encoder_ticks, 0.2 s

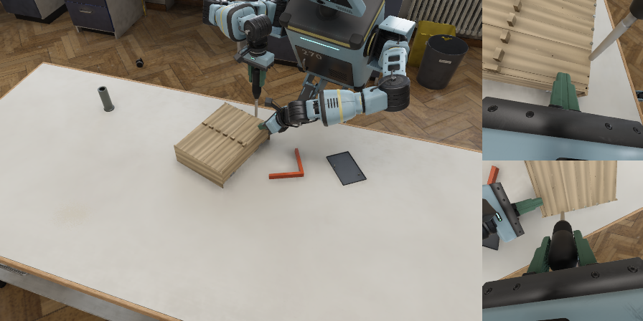R joints 141 25 -84 93 108 -102 74, 501 -92 270, 1 0 -100, -5 -100 0, 36. L joints 130 24 -109 88 133 -40 128, 553 -34 111, -4 -71 -70, -100 5 0, 0. Torso joints 327. Base. Camera 1453 501 1107, -54 -38 -75, -56 83 -2
3654,2330,1090,3104,3271,886,2885,36,3531,2321,812,3046,3567,1596,3509,0,327,0,0,2048

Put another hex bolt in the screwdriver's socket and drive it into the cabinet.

3663,2330,1080,3101,3280,891,2880,0,3532,2321,812,3047,3567,1596,3510,0,326,0,0,2048
